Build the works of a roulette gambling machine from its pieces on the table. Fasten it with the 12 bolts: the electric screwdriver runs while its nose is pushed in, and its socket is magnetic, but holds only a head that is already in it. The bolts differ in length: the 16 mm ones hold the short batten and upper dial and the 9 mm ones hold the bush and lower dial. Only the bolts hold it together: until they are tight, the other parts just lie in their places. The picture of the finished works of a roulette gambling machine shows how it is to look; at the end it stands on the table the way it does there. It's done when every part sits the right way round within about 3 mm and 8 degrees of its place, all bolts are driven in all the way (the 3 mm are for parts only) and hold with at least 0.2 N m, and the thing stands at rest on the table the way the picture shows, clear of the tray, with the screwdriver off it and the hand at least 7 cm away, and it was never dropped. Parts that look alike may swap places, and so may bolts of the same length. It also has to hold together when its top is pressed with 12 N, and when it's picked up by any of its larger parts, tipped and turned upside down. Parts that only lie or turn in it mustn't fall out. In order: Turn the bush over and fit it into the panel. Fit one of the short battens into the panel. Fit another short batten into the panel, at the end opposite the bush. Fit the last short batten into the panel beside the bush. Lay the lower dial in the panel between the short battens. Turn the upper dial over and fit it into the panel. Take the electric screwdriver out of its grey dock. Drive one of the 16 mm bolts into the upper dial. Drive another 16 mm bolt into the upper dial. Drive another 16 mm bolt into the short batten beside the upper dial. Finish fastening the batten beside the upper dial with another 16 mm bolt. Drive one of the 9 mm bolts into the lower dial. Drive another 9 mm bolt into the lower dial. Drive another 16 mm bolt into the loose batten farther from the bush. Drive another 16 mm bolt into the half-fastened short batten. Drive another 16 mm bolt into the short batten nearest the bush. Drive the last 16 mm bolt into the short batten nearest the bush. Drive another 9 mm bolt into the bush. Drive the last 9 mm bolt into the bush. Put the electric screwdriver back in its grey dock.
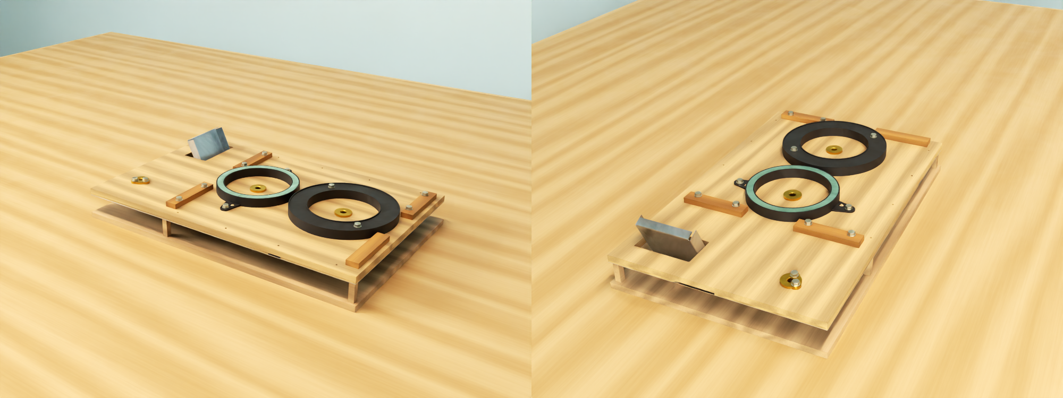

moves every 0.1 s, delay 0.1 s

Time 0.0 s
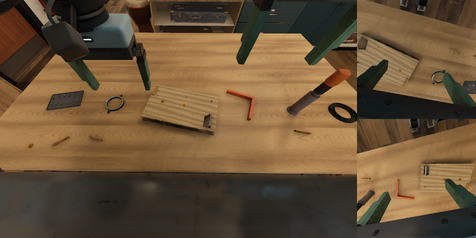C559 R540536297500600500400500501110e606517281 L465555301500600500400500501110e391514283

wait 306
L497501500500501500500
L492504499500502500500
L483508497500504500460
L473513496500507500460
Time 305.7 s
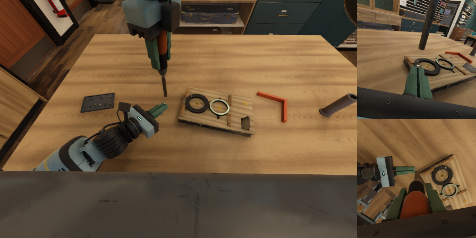C559 R487553322499600500552500585037e559506293 L486597322566513574575501434002e383601243

R493502495 L495499499503498497500
R498503497
R500502499 L500500500
hold
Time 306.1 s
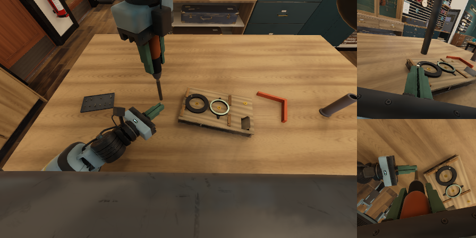C559 R485555320499600500552500585037e557506293 L484596321565509576576501435002e384603240

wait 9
L500499500
L500497500
L500495499
L501493499
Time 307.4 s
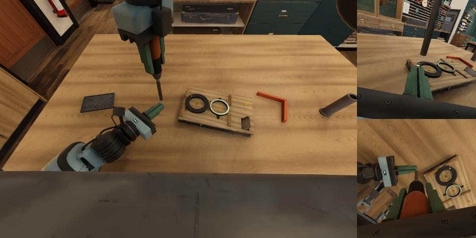C559 R485555320499600500552500585037e557506293 L484596321565509576576501435002e383602240

L501492499
L501492499
L500493499
L500493500
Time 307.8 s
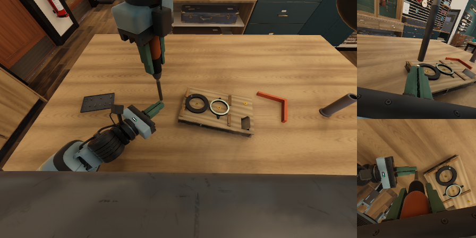C559 R485555320499600500552500585037e557506293 L485592321565509576576501435002e383601242

L500495500
hold
hold
hold
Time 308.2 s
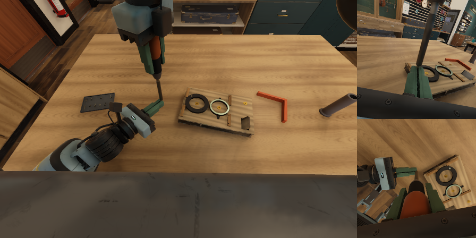C559 R485555320499600500552500585037e557506293 L484591321565509576576501435002e382600243

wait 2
L501500500
hold
L501499501
L501496501
L501494500
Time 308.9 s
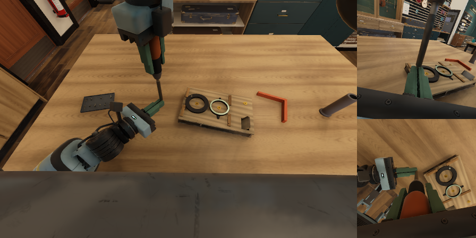C559 R485554320499600500552500585037e557506293 L485590321565510576576501435002e383600244

L500493500
L500493500
hold
L501497500
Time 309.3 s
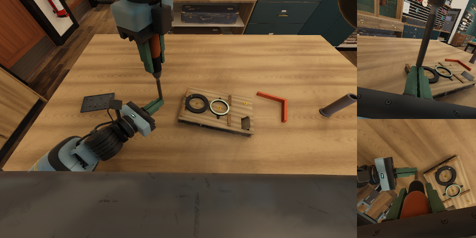C559 R485554320499600501552500585037e557506293 L485589321565510576576501435002e382599245

L501501500
L500504500
hold
L500501501
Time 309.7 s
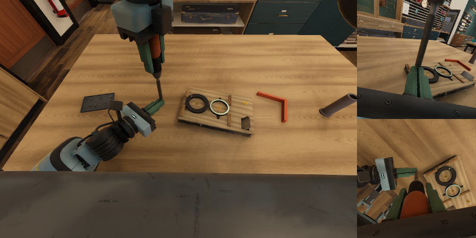C559 R485554320499600501552500585037e557506293 L485590321565509576576501435002e383600244

hold
L500500500
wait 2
L500502500
L500504500
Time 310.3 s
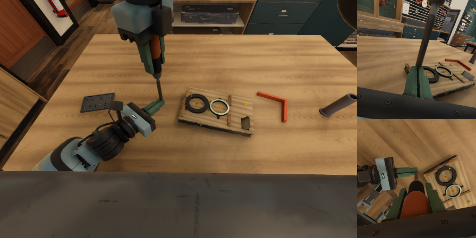C559 R485554320499600500552500585037e557506293 L485590321565509576576501435002e383600244

L500506500500500499500
L500507500500500498500
hold
hold
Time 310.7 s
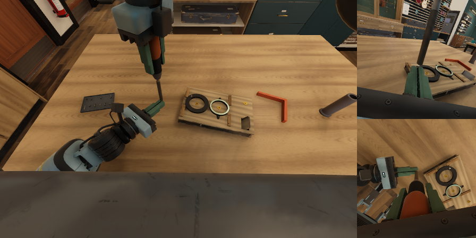C559 R485555320499600500552500585037e557506293 L485592321565508576576500435002e384602242

hold
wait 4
L500499499
L500497498
L500497498
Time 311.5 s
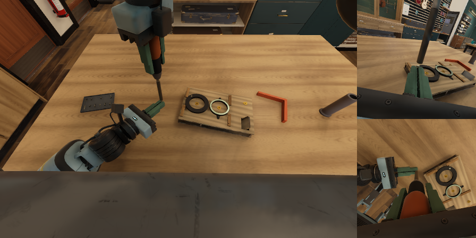C559 R485555320499600500552500585037e557506293 L485592321565508576576500435002e384602242

L499497498
L499498499501500500500
L500499500
hold
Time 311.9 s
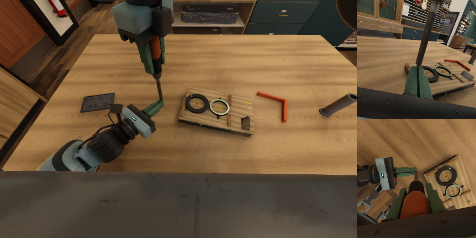C559 R485555320499600500552500585037e557506293 L485591320565507576576500435002e383602242

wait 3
L500499500
L500497499
L500495499
L500494500
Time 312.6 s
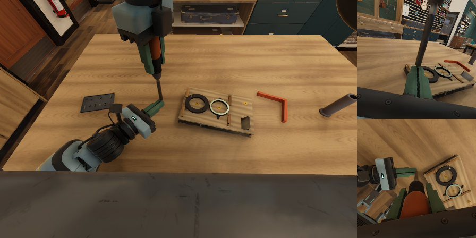C559 R485554320499600500552500585037e557506293 L485590320565508576576500435002e383601242

L500493501
L500492500
L501492500
L501494500
